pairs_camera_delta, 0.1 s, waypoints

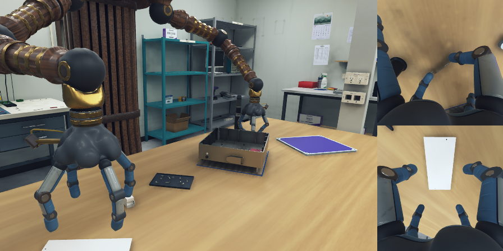R -203 170 549, -2 97 25, 66 -18 73, 149, tips 0 -85 179, 84 0 179, 0 84 179, -84 0 179. L 382 38 1547, -2 97 25, 98 7 -19, 63, tips 0 41 172, 145 0 158, 0 -42 173, -146 0 158. Base. Camera 1198, 1 -97 -25

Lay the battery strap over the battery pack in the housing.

R: position x=+0 y=+0 z=-1 grip=+1 thumb thumb_x=+0 thumb_y=+0 thumb_z=+0 index index_x=+0 index_y=+0 index_z=+0 middle middle_x=+0 middle_y=+0 middle_z=+0 ring ring_x=+0 ring_y=+0 ring_z=+0 | L: position x=+0 y=+0 z=+4 rotation rx=-0.4 ry=-0.2 rz=-0.1 grip=+1 thumb thumb_x=+0 thumb_y=+0 thumb_z=+0 index index_x=+0 index_y=+0 index_z=+0 middle middle_x=+0 middle_y=+1 middle_z=-1 ring ring_x=+1 ring_y=+0 ring_z=+0 | base forward=+0 left=+0 turn_left=+0.0
